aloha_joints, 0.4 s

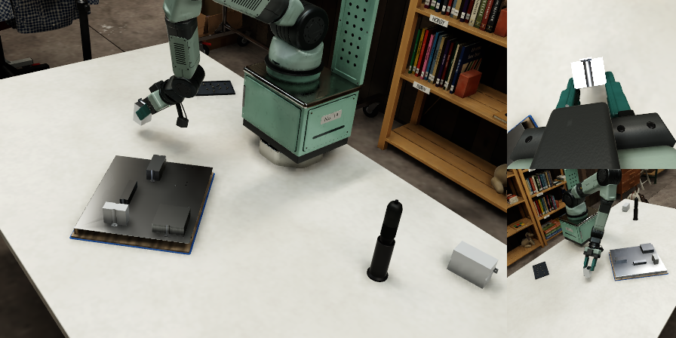R joints 1 57 -20 137 40 -39 29, 316 -285 844, 17 -69 -71, -97 -25 0, 40. Camera 1040 1032 1687, -54 -62 -57, -78 62 7
[0.011, 0.987, -0.357, 2.386, 0.703, -0.678, 0.509, 0.43]

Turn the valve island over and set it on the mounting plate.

[-0.236, 0.795, -0.659, 2.306, 1.032, 0.107, 0.317, 0.32]
